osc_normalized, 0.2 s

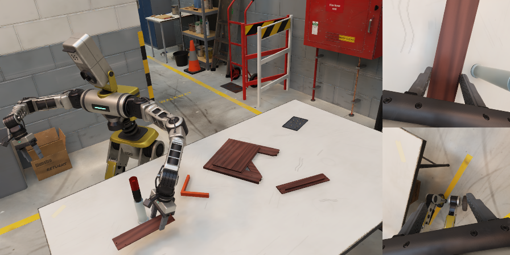R 408 -226 158, 1 33 -94, 16 -93 -32, 80. L 475 545 82, 18 -29 -94, -47 -87 17, 57. Base. Camera 1168 1166 982, -75 -45 -49, -46 88 -11

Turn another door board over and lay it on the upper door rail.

[0.014, 0.094, 0.032, 0.161, 0.048, -0.163, -0.46, 0.196, -0.204, 0.113, -0.166, 0.047, 0.173, 0.15, 0.000, 0.000, 0.000]
